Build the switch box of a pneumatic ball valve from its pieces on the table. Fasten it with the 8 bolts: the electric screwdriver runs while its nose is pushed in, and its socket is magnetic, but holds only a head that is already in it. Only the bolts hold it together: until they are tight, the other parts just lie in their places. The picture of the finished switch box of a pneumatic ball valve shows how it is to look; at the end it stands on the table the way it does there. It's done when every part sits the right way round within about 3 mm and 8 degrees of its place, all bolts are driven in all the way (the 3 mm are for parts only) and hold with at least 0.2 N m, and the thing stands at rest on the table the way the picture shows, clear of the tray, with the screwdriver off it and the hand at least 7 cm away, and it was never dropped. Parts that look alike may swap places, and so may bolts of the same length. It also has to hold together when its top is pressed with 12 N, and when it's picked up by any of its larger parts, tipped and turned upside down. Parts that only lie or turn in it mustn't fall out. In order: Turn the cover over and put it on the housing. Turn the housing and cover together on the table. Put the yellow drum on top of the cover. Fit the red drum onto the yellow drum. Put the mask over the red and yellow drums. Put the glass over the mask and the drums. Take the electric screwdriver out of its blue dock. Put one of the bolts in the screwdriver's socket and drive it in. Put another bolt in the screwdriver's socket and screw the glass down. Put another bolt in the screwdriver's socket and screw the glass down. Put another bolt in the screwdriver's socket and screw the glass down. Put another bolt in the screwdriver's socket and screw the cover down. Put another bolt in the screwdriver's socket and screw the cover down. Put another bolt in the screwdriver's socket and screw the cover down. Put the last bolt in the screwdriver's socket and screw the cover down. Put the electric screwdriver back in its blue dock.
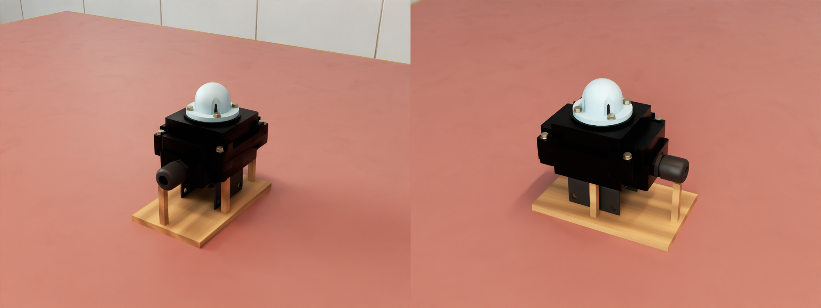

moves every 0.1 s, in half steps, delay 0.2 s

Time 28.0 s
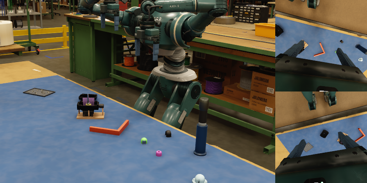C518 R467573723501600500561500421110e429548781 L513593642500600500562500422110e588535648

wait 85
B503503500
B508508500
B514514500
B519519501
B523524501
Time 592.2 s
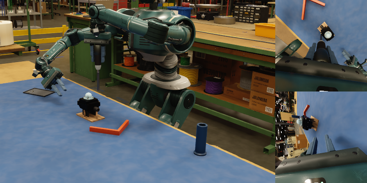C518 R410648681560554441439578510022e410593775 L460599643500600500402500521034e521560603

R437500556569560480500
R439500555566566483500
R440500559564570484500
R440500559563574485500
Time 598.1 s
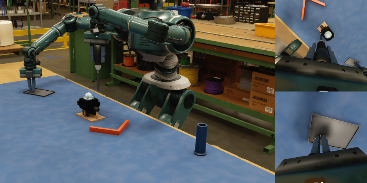C518 R359662729500600501600500501008e407573776 L460599643500600500402500521034e521559603

R500504500
R500500500500500500503
R502500499500500500503
R500500500500500500496
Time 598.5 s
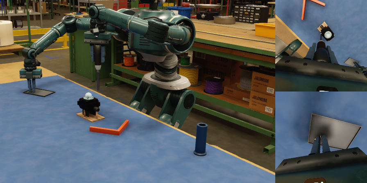C518 R359663729500600501600500501008e407574776 L460599643500600500402500521034e521559603

R500500500
hold
hold
hold
R498498501
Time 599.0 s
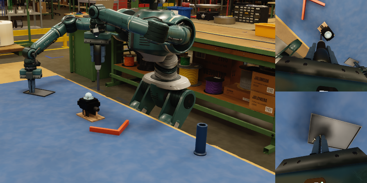C518 R359663729500600501600500501004e407574776 L460599643500600500402500521034e521559603

R500500503
hold
R501504504
hold
R500502503500500500495
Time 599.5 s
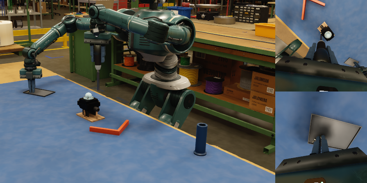C518 R359663730500600501600500501004e407574776 L460599643500600500402500521034e521559603

hold
hold
R501500502
R501494502
R503480495499492498500
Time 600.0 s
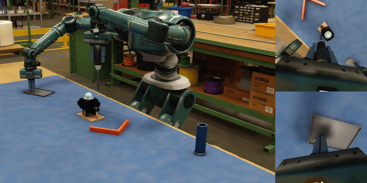C518 R359663730500600501600500501002e407574776 L460599643500600500402500521034e521559603

R507464487495482497500
R518456478489460493500
R532456469483436488500
R544464459476420486500
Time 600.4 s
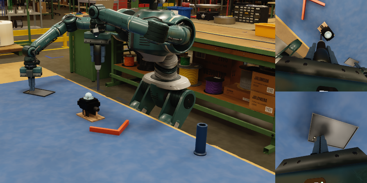C518 R360660729501600499600499507002e407572778 L460599643500600500402500521034e521559603

R552474450470412488500
R558480445465408492500
R560482444462410492500
R561486445458412496500
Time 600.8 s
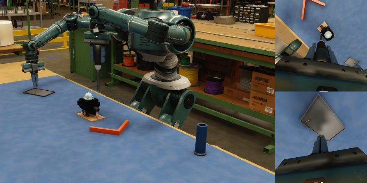C518 R369652721513598486581497558002e408572781 L460599643500600500402500521034e521559603

R558490445453414499500
R556490449450418502500e500518497
R558490448448420503500
R558490448444424507500 L498498501
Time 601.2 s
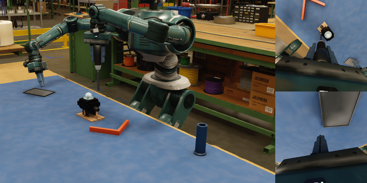C518 R381649709530591471530519593002e408576781 L460599643500600500402500521034e521559603

R559492446441428510500 L497494503
R559494446436432513500 L486484509
R560494444433436516500 L475476517
R557496446431440517500 L462472526
